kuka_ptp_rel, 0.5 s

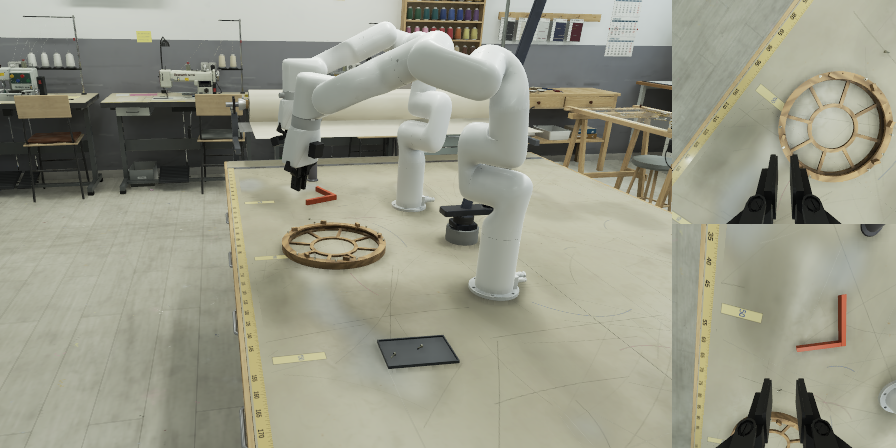R joints 27 -12 -39 126 -8 63 68, 469 -431 231, 0 0 -100, -97 -25 0, 24. L joints -35 13 67 111 -12 56 -14, 525 72 236, 10 -11 -99, -77 -63 -1, 12. Camera 728 1462 645, -20 -91 -35, -98 21 2

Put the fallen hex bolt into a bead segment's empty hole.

L: PTP_REL {A1 -10.69, A2 -25.08, A3 -5.04, A4 13.49, A5 27.96, A6 -7.95, A7 -4.06}
